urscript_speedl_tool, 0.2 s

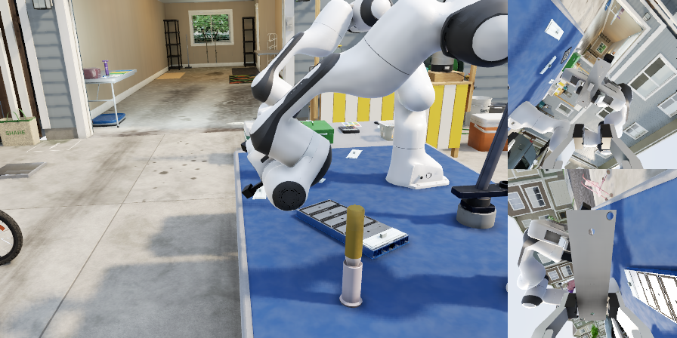R 61 342 1160, 6 25 -97, 20 95 25, 32. L 43 339 1036, -6 6 100, -62 -79 1, 18. Camera 1322, -1 33 95, 100 3 0

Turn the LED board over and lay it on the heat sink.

speedl(in_tool([0.020, -0.037, 0.028, 0.47, -0.18, 1.20]), a=5) # right
rq_move(170) # right
speedl(in_tool([0.040, -0.014, 0.121, -0.15, -0.11, -0.43]), a=5) # left
rq_move(198) # left
